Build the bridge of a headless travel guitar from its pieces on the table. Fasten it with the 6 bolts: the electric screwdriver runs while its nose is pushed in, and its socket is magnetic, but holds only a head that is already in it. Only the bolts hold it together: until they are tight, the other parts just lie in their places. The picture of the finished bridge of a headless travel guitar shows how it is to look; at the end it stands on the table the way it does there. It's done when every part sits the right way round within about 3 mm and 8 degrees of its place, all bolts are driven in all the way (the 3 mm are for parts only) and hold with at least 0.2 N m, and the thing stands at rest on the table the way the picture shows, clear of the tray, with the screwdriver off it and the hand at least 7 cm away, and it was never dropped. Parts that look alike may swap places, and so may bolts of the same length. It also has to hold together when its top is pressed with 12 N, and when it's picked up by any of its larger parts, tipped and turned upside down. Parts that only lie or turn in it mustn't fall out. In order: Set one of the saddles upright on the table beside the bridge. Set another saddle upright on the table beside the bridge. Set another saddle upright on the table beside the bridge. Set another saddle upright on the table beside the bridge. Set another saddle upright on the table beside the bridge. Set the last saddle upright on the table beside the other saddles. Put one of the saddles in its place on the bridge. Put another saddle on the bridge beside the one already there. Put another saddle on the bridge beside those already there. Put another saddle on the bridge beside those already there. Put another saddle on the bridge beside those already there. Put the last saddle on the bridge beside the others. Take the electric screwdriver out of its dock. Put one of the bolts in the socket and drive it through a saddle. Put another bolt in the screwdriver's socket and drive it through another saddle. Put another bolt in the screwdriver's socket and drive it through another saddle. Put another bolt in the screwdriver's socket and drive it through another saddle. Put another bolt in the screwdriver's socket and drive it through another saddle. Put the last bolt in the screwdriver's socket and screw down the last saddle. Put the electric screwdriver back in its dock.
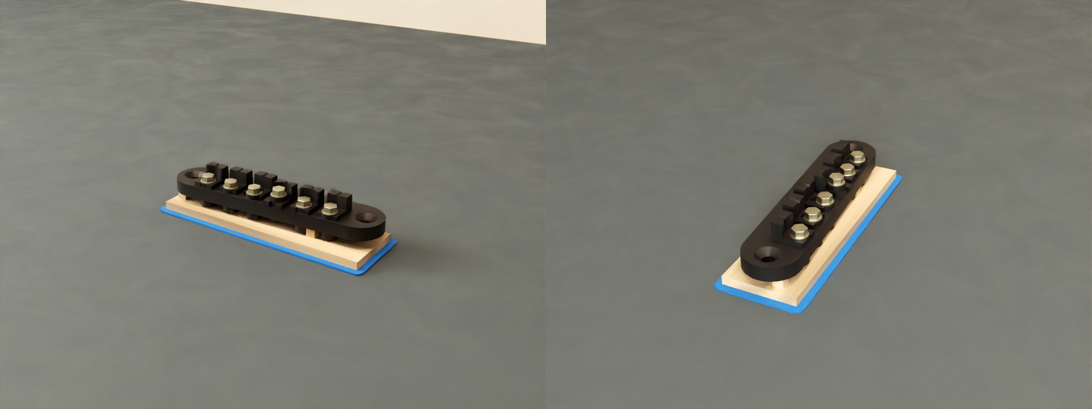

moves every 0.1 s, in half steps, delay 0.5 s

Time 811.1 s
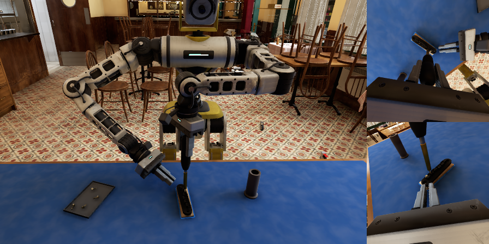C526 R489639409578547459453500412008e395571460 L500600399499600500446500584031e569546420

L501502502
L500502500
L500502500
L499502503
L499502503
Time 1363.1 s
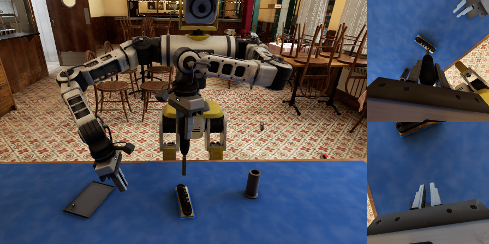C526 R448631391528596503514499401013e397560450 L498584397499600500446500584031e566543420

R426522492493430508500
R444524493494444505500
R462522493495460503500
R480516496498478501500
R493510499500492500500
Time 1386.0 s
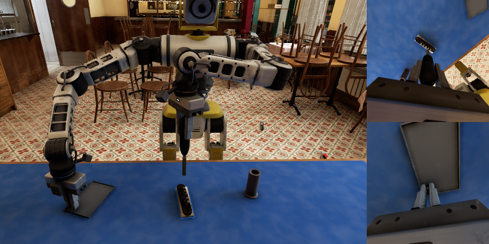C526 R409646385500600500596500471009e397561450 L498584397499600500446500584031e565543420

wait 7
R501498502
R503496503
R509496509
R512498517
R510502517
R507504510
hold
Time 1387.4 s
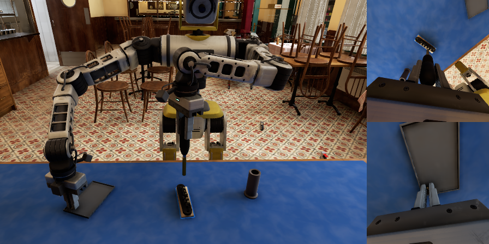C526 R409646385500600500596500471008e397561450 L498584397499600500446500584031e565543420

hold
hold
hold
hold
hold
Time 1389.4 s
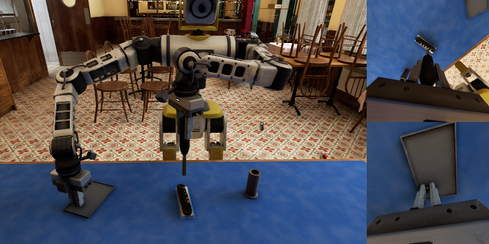C526 R411646388500600500596500471011e395561452 L498584397499600500446500584031e565543420

R499500489500496500500
R500502496
R500502500500500500500
hold
hold
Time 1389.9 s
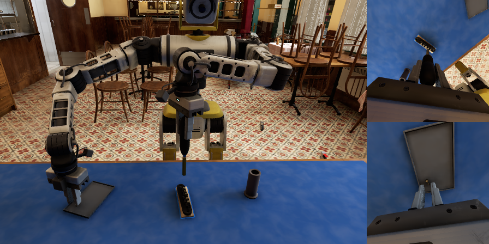C526 R410641385500600500597500474016e396559451 L498584397499600500446500584031e565543420

hold
hold
hold
hold
hold
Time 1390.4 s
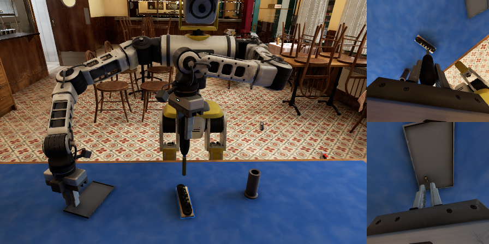C526 R410641384500600500597500476013e397560450 L498584397499600500446500584031e565543420

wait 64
R500500500500498500500
R501504502500492500500
R503508505500486500500
R503508507500484500500
R503506505500486500500
R502508504500492500500
R500510500
R500510500
R502508499
R502508499
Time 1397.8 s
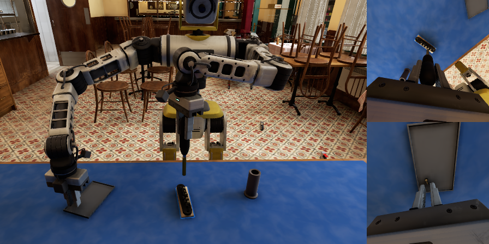C526 R411643385500600500599500485013e396560450 L498584397499600500446500584031e565543420

R500508500
R500508500
R498508501
R500500500
hold
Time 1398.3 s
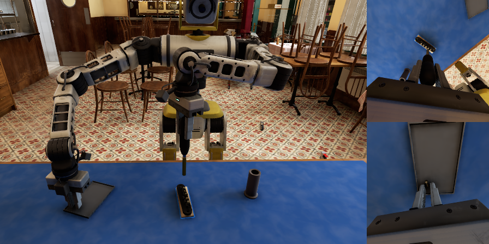C526 R411645385500600500599500488013e397561450 L498584397499600500446500584031e565543420

hold
hold
hold
hold
R500500500500500500497
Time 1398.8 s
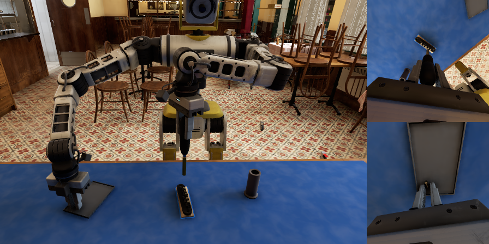C526 R411646385500600500599500488013e397561449 L498584397499600500446500584031e565543420

hold
R500500500500500500497
hold
R500500500500500500497
hold
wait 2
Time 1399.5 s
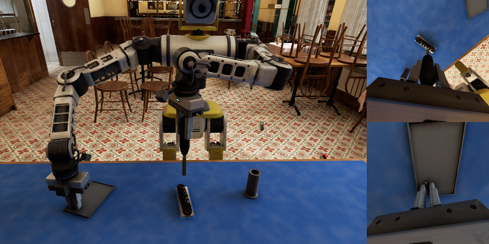C526 R411646385500600500599500488004e397561450 L498584397499600500446500584031e565543420

hold
R500500500500500500507
hold
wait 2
R500500500500500500507
hold
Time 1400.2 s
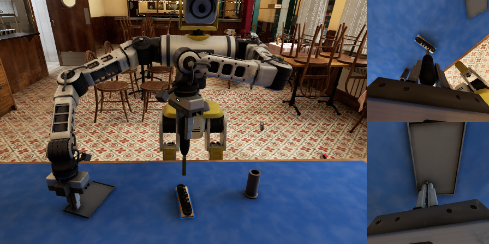C526 R411646385500600500599500488003e397561449 L498584397499600500446500584031e565543420

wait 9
R500498500500500500509
R501492502
R501482502
R503472501500504500500
R510468502502514499500
R527466505504530498500
R545468508507548497509
R559474508511566495500
R570478510512576492500
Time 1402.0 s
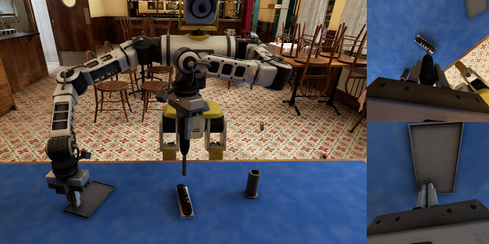C526 R411643385500600500599500487003e397561450 L498584397499600500446500584031e565543420

R577480513515578489500
R577482515517576484500
R577486513515574480500
R578488512514570474500
R580488512512566468500
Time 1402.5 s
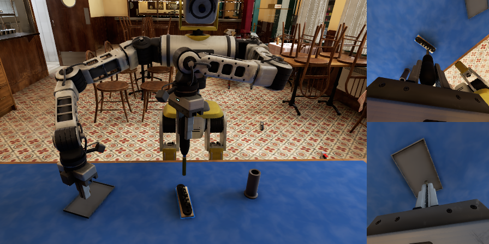C526 R422635387504600505585499447004e396559449 L498584397499600500446500584031e565543420

R581488513508560465500
R579488514504554461500
R578488512502550457500
R576492511499544454500
R574496512494538454500
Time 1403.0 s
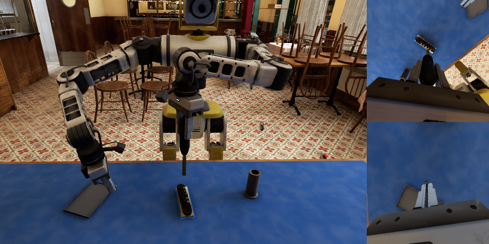C526 R443631390529595509532499405004e398561448 L498584397499600500446500584031e565543420

R572496513490534454500
R571496511486530451500
R569498510484526450500
R567500511482522451500
R567504511480518452500
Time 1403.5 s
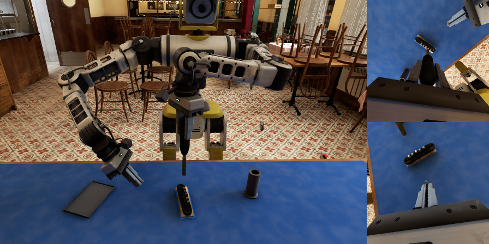C526 R465628394563577490485500401004e394564457 L498584397499600500446500584031e565543420

R560506510480516456500
R553508504482512462500
R546508499486508474500
R539508493492504486500
R529506491497502495500
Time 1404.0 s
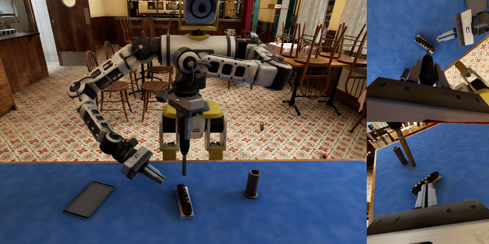C526 R484627397584540464461500408004e395576468 L498584397499600500446500584031e566543420

R519504493499500498500
R512502497
hold
hold
hold
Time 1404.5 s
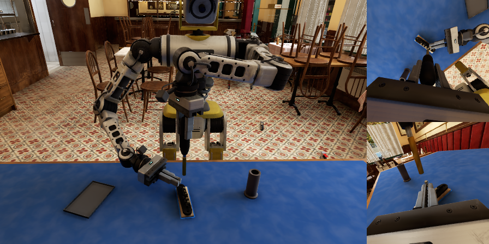C526 R496629397588513453453500412004e412598481 L498584397499600500446500584031e565543420

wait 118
L497502499
L497510497
L494516496
L494514496
R500498500 L495510498
L497508499
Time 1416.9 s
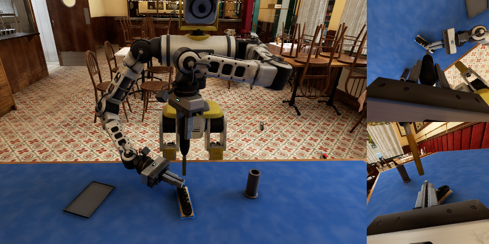C526 R498630396588512454453500412004e414599480 L498584397499600500446500584031e565543420

L500506500
L500504500
L500506500
L500508500
L500508500
